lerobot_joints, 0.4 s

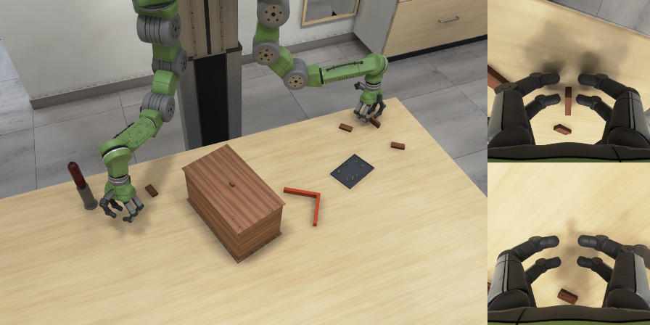R joints 35 -14 59 67 139 119 -126, 460 -468 829, 20 -15 -97, -64 -77 -1, 25, tips 18 -20 131, 18 20 130, -18 20 131, -18 -20 130. L joints 68 -6 39 74 53 -126 -98, 275 586 768, 17 4 -98, -23 97 0, 24, tips 18 20 130, 18 -20 131, -18 -20 131, -18 20 131. Torso joints 664. Base. Camera 1302 -356 1988, -61 22 -76, 34 94 0
{"right_j1.pos": 35.1, "right_j2.pos": -14.3, "right_j3.pos": 59.2, "right_j4.pos": 66.6, "right_j5.pos": 138.6, "right_j6.pos": 119.1, "right_j7.pos": -126.0, "right_grip.pos": 20, "right_thumb_x.pos": 18.4, "right_thumb_y.pos": -20.3, "right_thumb_z.pos": 130.7, "right_index_x.pos": 18.4, "right_index_y.pos": 20.5, "right_index_z.pos": 130.5, "right_middle_x.pos": -18.4, "right_middle_y.pos": 20.2, "right_middle_z.pos": 130.8, "right_ring_x.pos": -18.4, "right_ring_y.pos": -20.2, "right_ring_z.pos": 130.3, "left_j1.pos": 68.1, "left_j2.pos": -6.1, "left_j3.pos": 39.1, "left_j4.pos": 73.9, "left_j5.pos": 52.7, "left_j6.pos": -125.8, "left_j7.pos": -98.3, "left_grip.pos": 19, "left_thumb_x.pos": 18.4, "left_thumb_y.pos": 19.6, "left_thumb_z.pos": 130.2, "left_index_x.pos": 18.4, "left_index_y.pos": -20.1, "left_index_z.pos": 130.7, "left_middle_x.pos": -18.4, "left_middle_y.pos": -20.2, "left_middle_z.pos": 130.7, "left_ring_x.pos": -18.4, "left_ring_y.pos": 19.6, "left_ring_z.pos": 130.8, "t1.pos": 664.2, "forward.pos": 0.0, "left.pos": 0.0, "turn_left.pos": 0.0}

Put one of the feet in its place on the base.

{"right_j1.pos": 35.1, "right_j2.pos": -14.3, "right_j3.pos": 59.2, "right_j4.pos": 66.6, "right_j5.pos": 138.6, "right_j6.pos": 119.0, "right_j7.pos": -126.0, "right_grip.pos": 19, "right_thumb_x.pos": 18.4, "right_thumb_y.pos": -20.3, "right_thumb_z.pos": 130.7, "right_index_x.pos": 18.4, "right_index_y.pos": 20.1, "right_index_z.pos": 131.2, "right_middle_x.pos": -18.4, "right_middle_y.pos": 20.0, "right_middle_z.pos": 130.8, "right_ring_x.pos": -18.4, "right_ring_y.pos": -20.4, "right_ring_z.pos": 131.1, "left_j1.pos": 68.0, "left_j2.pos": -6.0, "left_j3.pos": 38.5, "left_j4.pos": 74.0, "left_j5.pos": 52.1, "left_j6.pos": -124.9, "left_j7.pos": -98.9, "left_grip.pos": 10, "left_thumb_x.pos": 18.4, "left_thumb_y.pos": 14.6, "left_thumb_z.pos": 131.2, "left_index_x.pos": 18.4, "left_index_y.pos": -13.7, "left_index_z.pos": 130.7, "left_middle_x.pos": -18.4, "left_middle_y.pos": -13.8, "left_middle_z.pos": 130.7, "left_ring_x.pos": -18.4, "left_ring_y.pos": 13.2, "left_ring_z.pos": 130.8, "t1.pos": 664.2, "forward.pos": 0.0, "left.pos": 0.1, "turn_left.pos": 0.0}
